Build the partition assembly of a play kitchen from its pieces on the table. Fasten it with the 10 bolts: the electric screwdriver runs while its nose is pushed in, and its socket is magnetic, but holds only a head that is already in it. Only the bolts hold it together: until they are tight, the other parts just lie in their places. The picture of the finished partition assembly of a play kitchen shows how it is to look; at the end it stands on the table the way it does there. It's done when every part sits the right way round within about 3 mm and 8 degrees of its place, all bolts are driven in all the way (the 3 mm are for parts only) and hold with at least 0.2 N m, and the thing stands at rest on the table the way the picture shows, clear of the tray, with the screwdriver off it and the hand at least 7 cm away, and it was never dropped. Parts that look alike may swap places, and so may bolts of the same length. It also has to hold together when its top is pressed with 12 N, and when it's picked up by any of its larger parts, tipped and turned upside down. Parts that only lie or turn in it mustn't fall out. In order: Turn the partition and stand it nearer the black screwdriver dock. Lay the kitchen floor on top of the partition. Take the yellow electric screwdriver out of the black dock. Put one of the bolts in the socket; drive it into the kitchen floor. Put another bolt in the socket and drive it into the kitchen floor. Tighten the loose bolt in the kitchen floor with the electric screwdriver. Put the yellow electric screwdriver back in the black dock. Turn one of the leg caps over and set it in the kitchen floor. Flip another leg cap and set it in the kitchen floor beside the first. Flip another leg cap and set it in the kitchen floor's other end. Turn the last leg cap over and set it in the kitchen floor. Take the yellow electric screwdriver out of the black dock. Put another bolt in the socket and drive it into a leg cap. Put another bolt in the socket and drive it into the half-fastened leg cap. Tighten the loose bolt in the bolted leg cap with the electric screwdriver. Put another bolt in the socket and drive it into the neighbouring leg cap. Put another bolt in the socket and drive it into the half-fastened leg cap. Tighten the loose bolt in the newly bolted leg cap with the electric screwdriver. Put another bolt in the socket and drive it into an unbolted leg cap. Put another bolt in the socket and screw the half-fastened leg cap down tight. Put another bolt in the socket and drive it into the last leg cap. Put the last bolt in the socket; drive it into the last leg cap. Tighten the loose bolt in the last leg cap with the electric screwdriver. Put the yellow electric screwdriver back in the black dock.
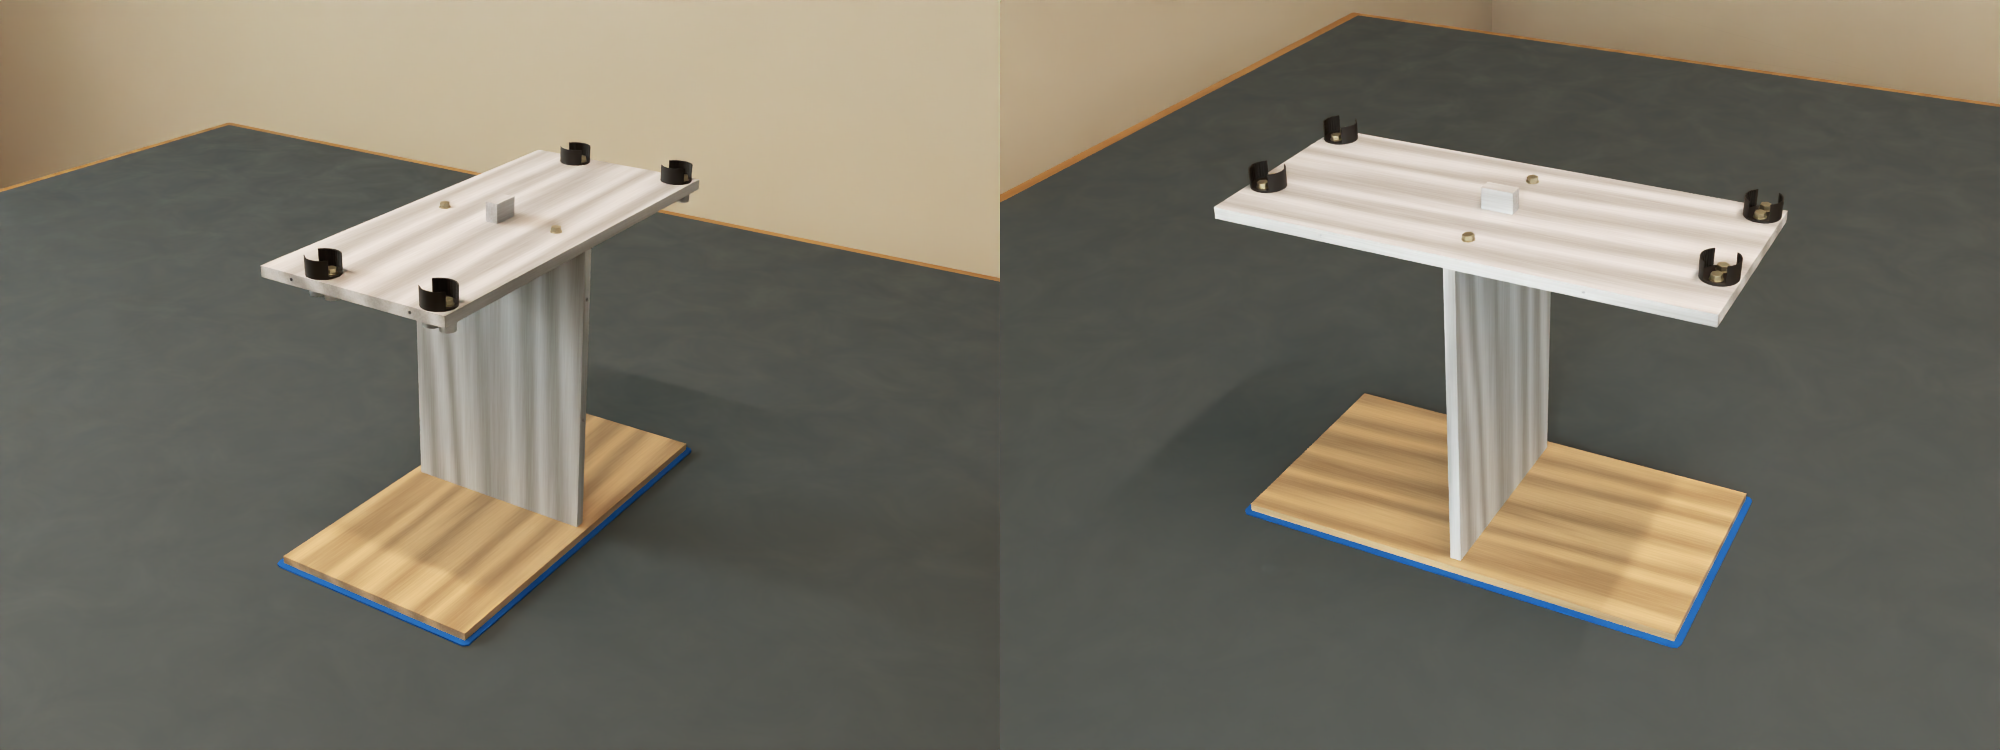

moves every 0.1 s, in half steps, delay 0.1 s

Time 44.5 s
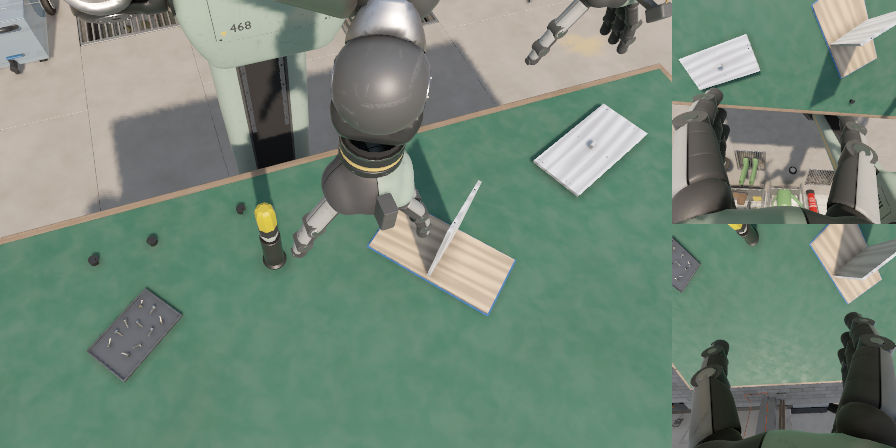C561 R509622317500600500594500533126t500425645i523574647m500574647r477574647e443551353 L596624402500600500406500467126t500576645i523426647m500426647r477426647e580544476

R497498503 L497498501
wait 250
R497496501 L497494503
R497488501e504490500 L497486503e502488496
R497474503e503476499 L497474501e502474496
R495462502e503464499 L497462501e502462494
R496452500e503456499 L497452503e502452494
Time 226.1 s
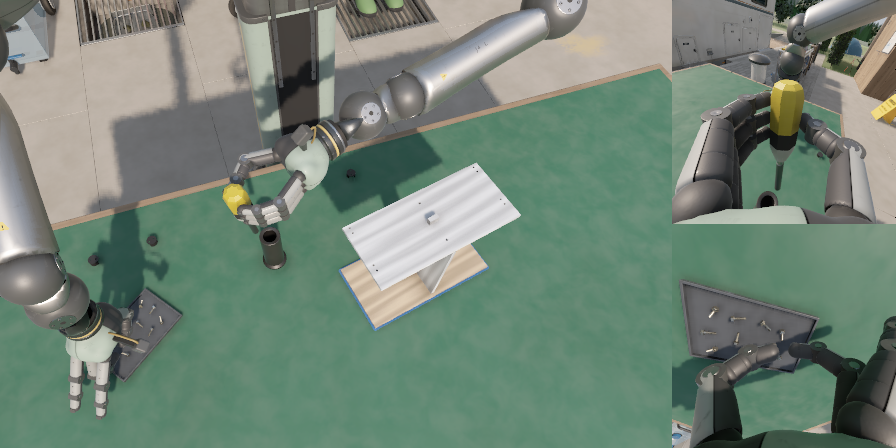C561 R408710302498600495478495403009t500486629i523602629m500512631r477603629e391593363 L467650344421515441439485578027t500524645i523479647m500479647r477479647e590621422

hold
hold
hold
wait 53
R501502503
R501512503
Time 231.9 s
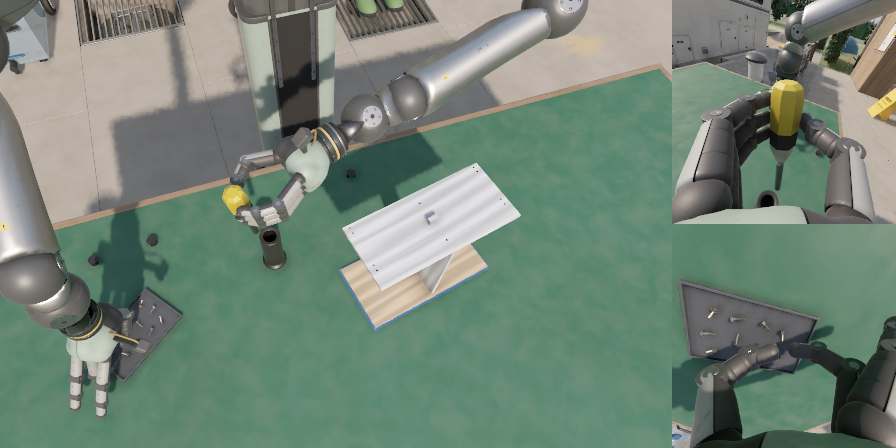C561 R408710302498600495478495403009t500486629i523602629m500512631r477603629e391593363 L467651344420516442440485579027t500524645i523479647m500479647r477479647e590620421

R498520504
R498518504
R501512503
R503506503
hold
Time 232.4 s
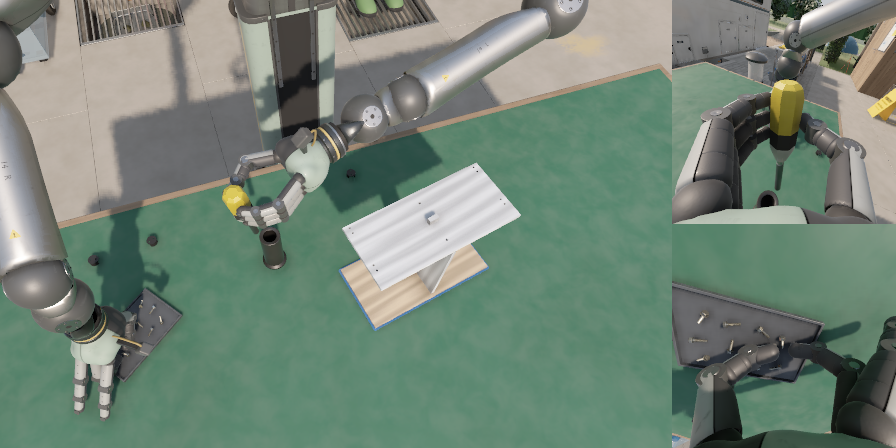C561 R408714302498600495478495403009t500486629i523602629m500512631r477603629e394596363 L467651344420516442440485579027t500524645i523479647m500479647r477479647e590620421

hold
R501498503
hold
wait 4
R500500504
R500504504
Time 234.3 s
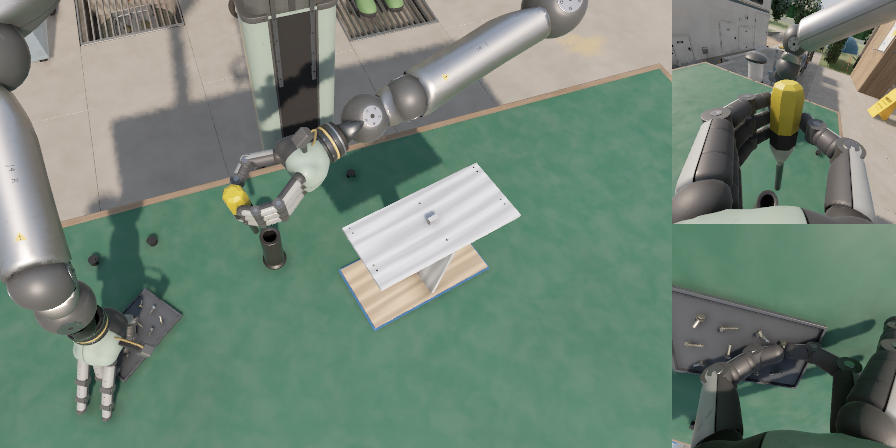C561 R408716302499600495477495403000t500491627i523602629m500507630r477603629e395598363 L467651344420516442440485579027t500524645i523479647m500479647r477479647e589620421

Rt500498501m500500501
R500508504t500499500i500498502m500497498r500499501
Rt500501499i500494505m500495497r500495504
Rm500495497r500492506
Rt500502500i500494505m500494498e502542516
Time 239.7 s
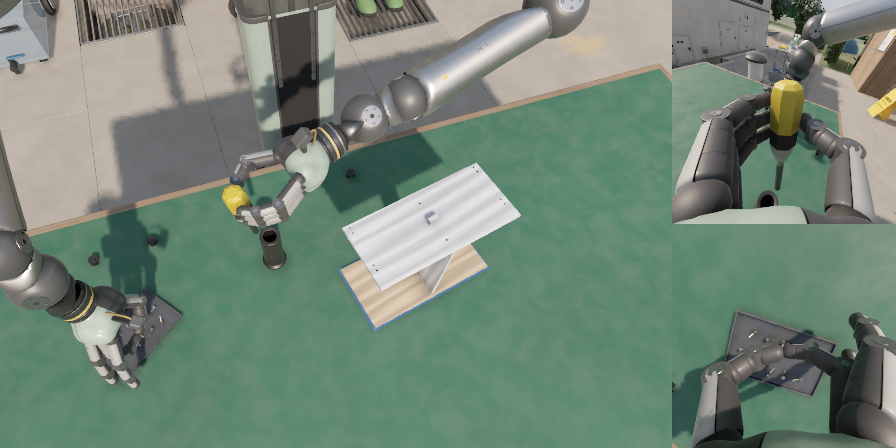C561 R419705309535593494482501402000t500491628i523577645m500505630r477578645e377598375 L467651344420516442440485579027t500524645i523479647m500479647r477479647e590620421

R545482537496494459500
R546484540496496459500m500495497
R546488544497496457500
R545490546496496459500
R545490548496496459500
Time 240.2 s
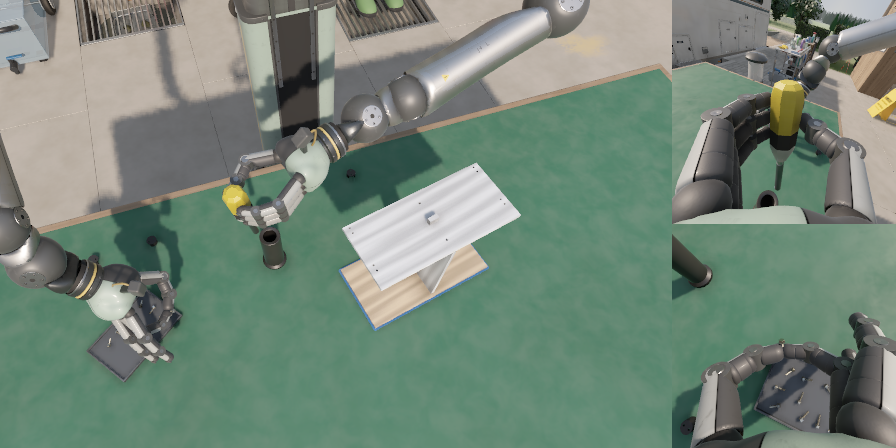C561 R431702319565575494487503401000t500491628i523577645m500505630r477578645e371599382 L467651344420516442440485579027t500524645i523479647m500479647r477479647e590620421

R546488550496496459500
R545490552495498461500
R545490552495498461500
R544490554493500460500e500532526
R540490553493502462500
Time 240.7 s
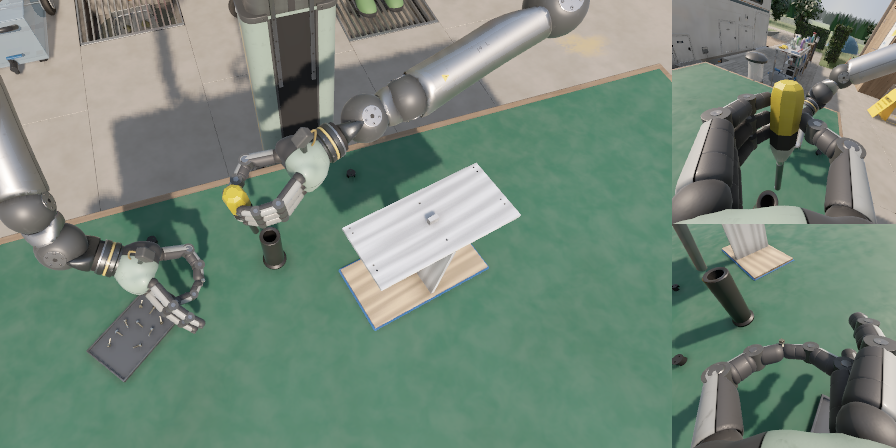C561 R444699332589546494491503400000t500491628i523577645m500505630r477578645e368606391 L467651344420516442440485579027t500524645i523479647m500479647r477479647e590620421

R540488554494502465500
R539488556494504465500
R537486555494504465500
R537488551494506469500m500495498
R536488542494506473500
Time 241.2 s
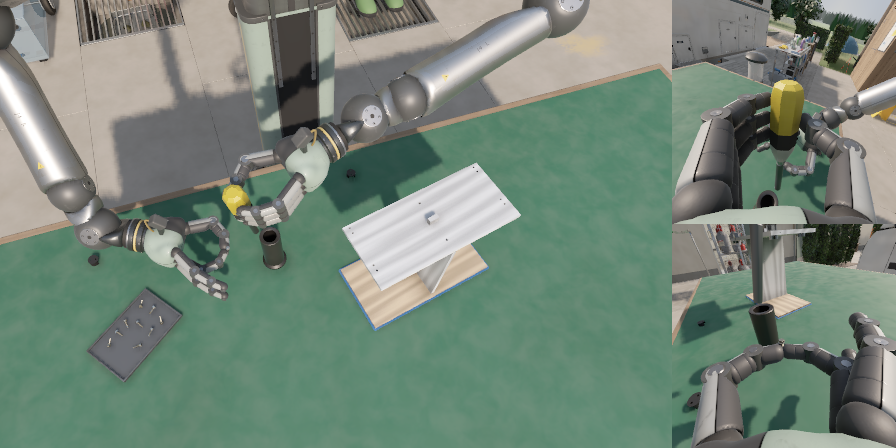C561 R454695346598514489489501401000t500491628i523577645m500505630r477578645e368616401 L467651344420516442440485579027t500524645i523479647m500479647r477479647e590620421

R536490533496504479500
R535494520497502486500
R530496511499502493500
R520498504
R512498503
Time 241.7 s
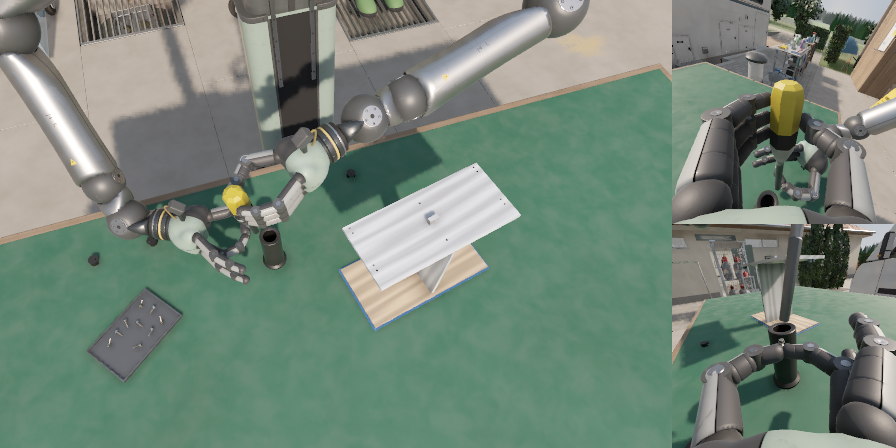C561 R463693352599500486486500401000t500491628i523577645m500505630r477578645e372624407 L467651344420516442440485579027t500524645i523479647m500479647r477479647e590620421

hold
Rt500505497 Lr500515494
hold
hold
hold
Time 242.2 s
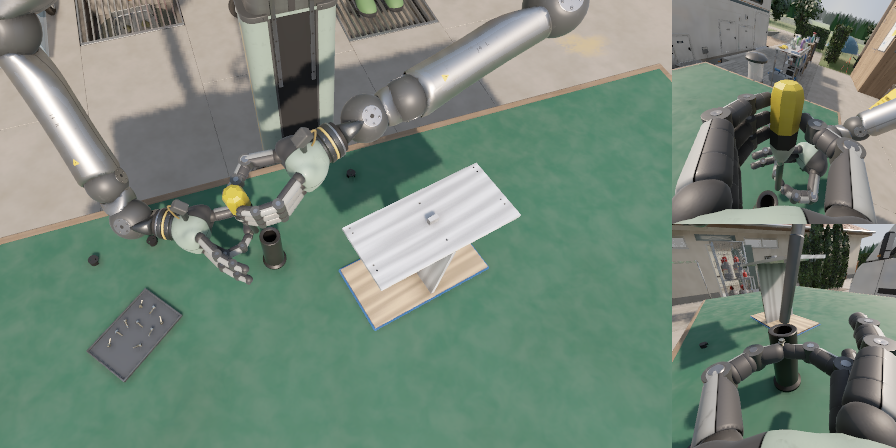C561 R464693352599500486486500401000t500491628i523577645m500505630r477578645e372624407 L467651344420516442440485579027t500524645i523479647m500479646r477479646e590620421

Rt500504497
hold
hold
Lm500514495
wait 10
R508500501
R519500502
R522498501
R515498500
hold
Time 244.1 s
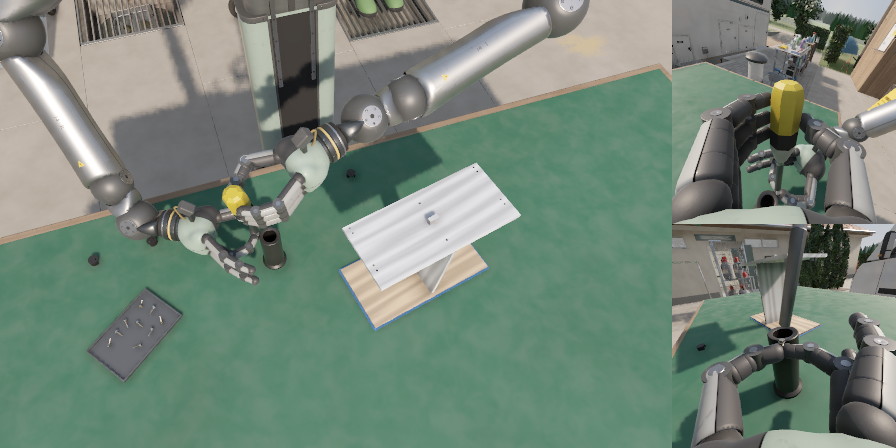C561 R467694351599500486486500401000t500491628i523577645m500505630r477578645e373625406 L467651344420516442440485579027t500524645i523479647m500479646r477479646e590620421

R504500502
hold
hold
Rm500496498
hold
hold
Lr500514495
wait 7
Rt500505497
Rm500496499
hold
Rt500504497
Rt500502498i500503499m500499500r500503498
Ri500507497r500506497
Ri500508496r500508496
Rt500503498i500507496r500507496
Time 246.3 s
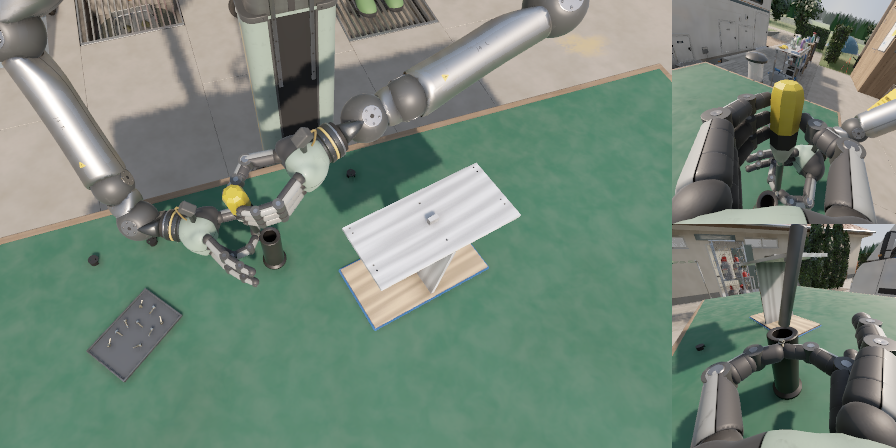C561 R467694351599500486486500401000t500491628i523583643m500505629r477583643e374626406 L467651344420516442440485579027t500524645i523479647m500479646r477479646e590620421

Ri500505497r500505497
hold
Ri500502499r500502499
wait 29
L501500503
L500512504
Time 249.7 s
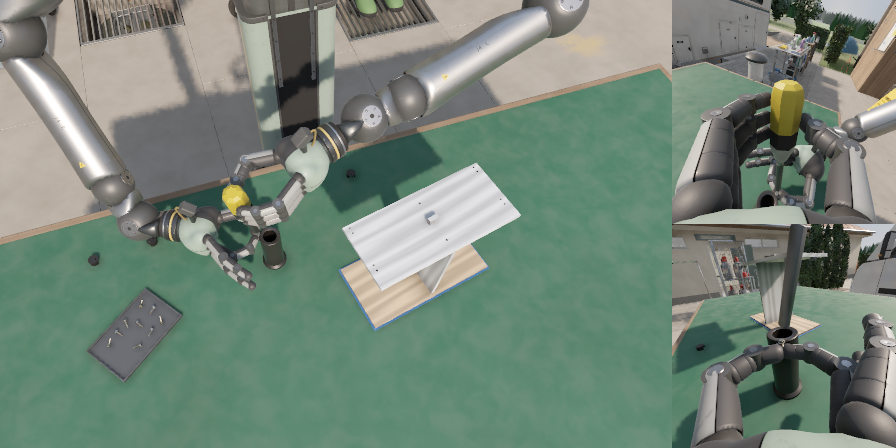C561 R467694351599500486486500401000t500491628i523588640m500505629r477588640e374626406 L467651344420516442440485579027t500524645i523479647m500479646r477479646e590620421

L500520504
L503516503
L503510503
hold
R503498503 L501500503
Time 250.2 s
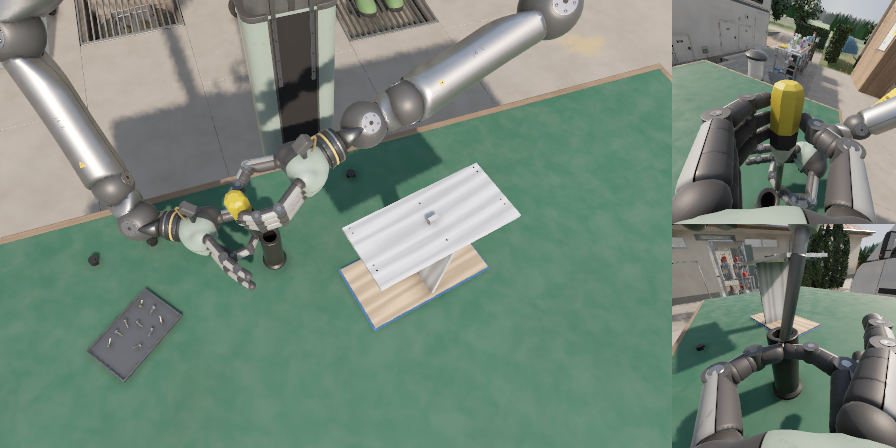C561 R467694351599500486486500401000t500491628i523588640m500505629r477588640e374626406 L467655344420515442440485579027t500524645i523479647m500479646r477479646e588622422

L502498505
L501498507
L503498508
L503498508
L501496507
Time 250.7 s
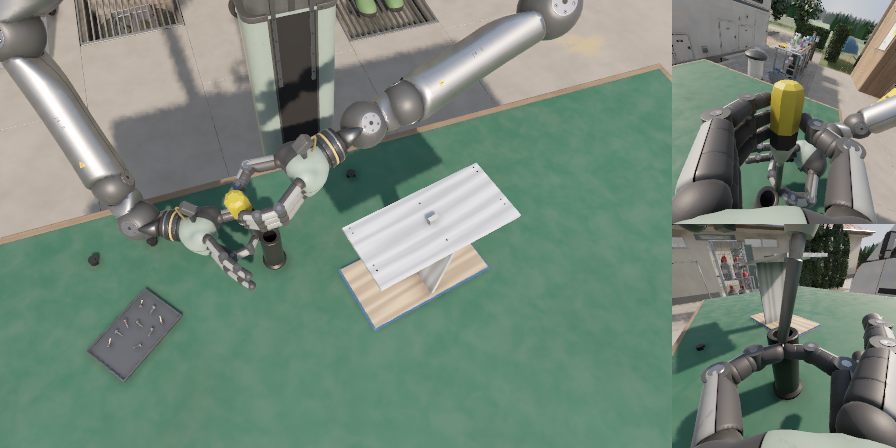C561 R467694351599500486486500401000t500491628i523588640m500505629r477588640e373626406 L467655345420516442440485579027t500524645i523479647m500479646r477479646e589622422

L501496512496500500500
L504496521486500503500
Ri500499501m500498500r500499501 L506498531476500505500
Rt500504497i500497502m500497499r500497502 L509500534473500506500e499520522
Ri500495503m500496499r500495503 L510502528477500503500
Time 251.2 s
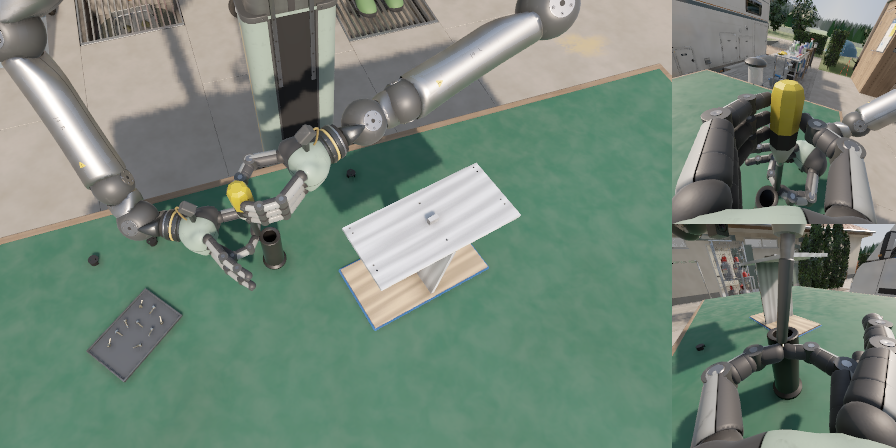C561 R467694351599500486486500401000t500491628i523588640m500505629r477588640e373626406 L467655350420507441440494580027t500524645i523480647m500479646r477479646e589626427

Rt500505497i500495503m500495499r500495503 L506506516
Ri500495502r500495502 L504508506497500501500
Rt500504497i500496502m500496499r500496502 L504508502
hold
Rm500497500
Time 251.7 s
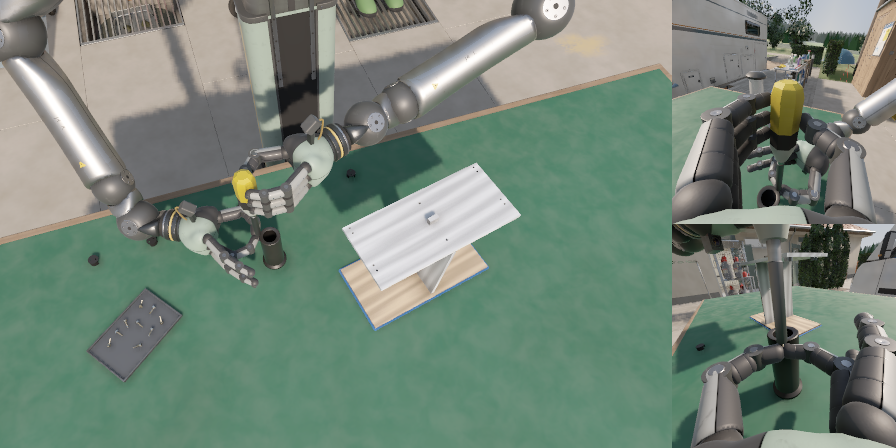C561 R467694352599500486486500401000t500491628i523581644m500505630r477581644e374626406 L468655352420500440440499580027t500524645i523479647m500479646r477479646e589627428

Rt500503498i500502499m500498500r500503499
Ri500504498r500504498 L501500503
Ri500506497r500505497 L498498504
Ri500505497r500504497
Ri500504498r500504498 L501500503
Rr500503498
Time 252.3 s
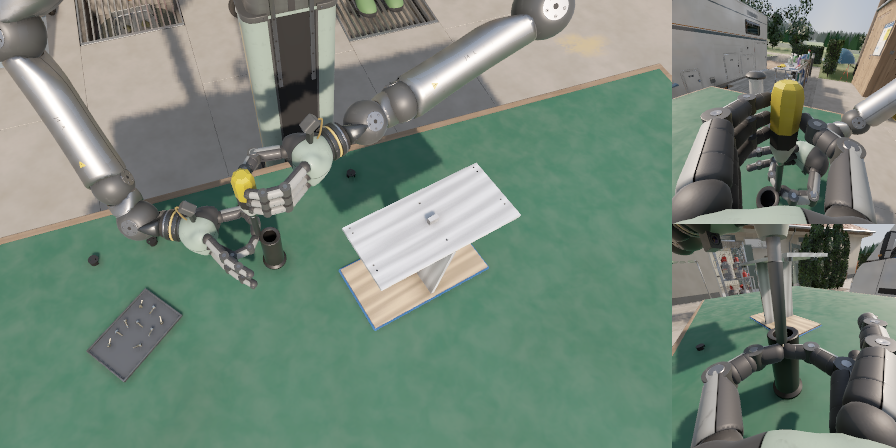C561 R467694352599500486486500401000t500491628i523586641m500505630r477586641e374626406 L468655352420501440440499580027t500524645i523479647m500479646r477479646e589627428

Ri500502499
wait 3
Rr500499501
Ri500499501r500498501
Ri500498501r500497502
Rt500502498r500497502
Ri500499500
Ri500499500m500499500r500499500
Rt500502499r500501499
hold
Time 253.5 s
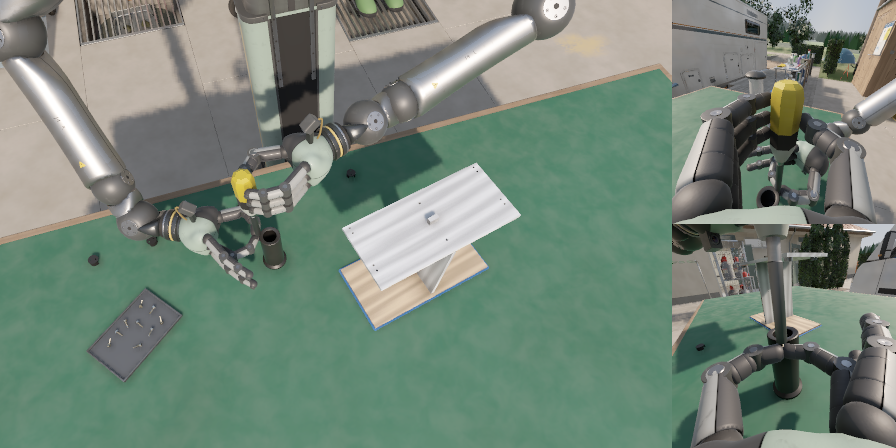C561 R467694351599500486486500401000t500491628i523586641m500505630r477585641e374626406 L468655352420501440440499580027t500524645i523479647m500479646r477479646e589627428

Ri500501499r500502499
Ri500502499r500502499
Rr500502499 L501498503
L499496502
L499492502
L500484504
Ri500501500 L501476503
L501472503
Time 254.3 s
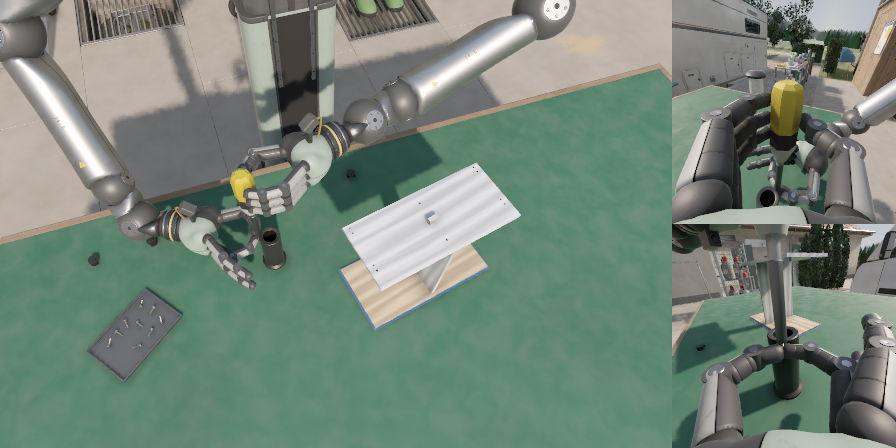C561 R467694352599500486486500401000t500491628i523588640m500505630r477587640e373626406 L468654352420502440440499580027t500524645i523480647m500479646r477479646e589627428

Rt500501500m500497499 L501472503r500513496
Ri500500499r500501499 L501480503
Ri500501499 L501490503
R501498503i500501499 L501500503
Ri500501500
